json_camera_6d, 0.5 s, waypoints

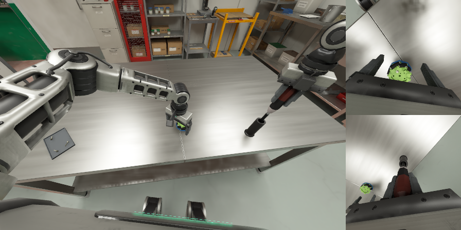R 398 -53 425, 0 64 77, 84 42 -35, 30. L 25 58 571, 0 64 77, -79 -47 40, 100. Base. Head 5 50. Camera 525, 0 -64 -77
{"right": {"position": [0.398, -0.053, 0.425], "rotation": [0.549, -0.640, 0.537, 0.836, 0.421, -0.352], "gripper": 0.030}, "left": {"position": [0.025, 0.058, 0.571], "rotation": [-0.616, 0.604, -0.506, -0.788, -0.472, 0.396], "gripper": 0.100}, "base": [0.000, 0.000, 0.000], "head": [0.088, 0.874]}

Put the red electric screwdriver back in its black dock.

{"right": {"position": [0.398, -0.015, 0.470], "rotation": [0.549, -0.641, 0.537, 0.836, 0.421, -0.352], "gripper": 0.020}, "left": {"position": [0.025, 0.058, 0.571], "rotation": [-0.616, 0.604, -0.506, -0.788, -0.472, 0.396], "gripper": 0.100}, "base": [0.000, 0.000, 0.000], "head": [0.088, 0.873]}
